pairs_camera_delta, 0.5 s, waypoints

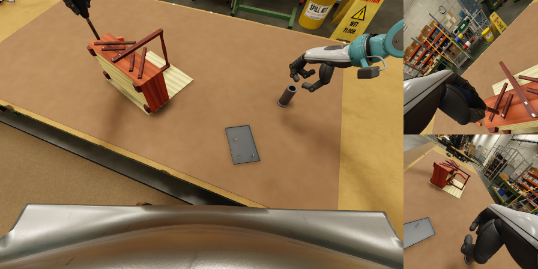R 279 -142 502, -12 53 84, -56 -74 38, 4, tips 18 33 107, 18 61 108, 6 43 74. L -355 -386 516, -4 41 91, -35 85 -40, 24, tips 18 -17 124, 25 -57 126, 7 -56 126. Base. Camera 1354, 0 -46 -89

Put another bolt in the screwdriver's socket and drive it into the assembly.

R: position x=+0 y=+0 z=+0 grip=-1 thumb thumb_x=+0 thumb_y=+0 thumb_z=+0 index index_x=+0 index_y=+0 index_z=+0 middle middle_x=+0 middle_y=+0 middle_z=+0 | L: position x=+1 y=-1 z=-3 rotation rx=-0.1 ry=-0.1 rz=+0.0 grip=-15 thumb thumb_x=+0 thumb_y=-20 thumb_z=-4 index index_x=-2 index_y=+9 index_z=-3 middle middle_x=-1 middle_y=+11 middle_z=-5
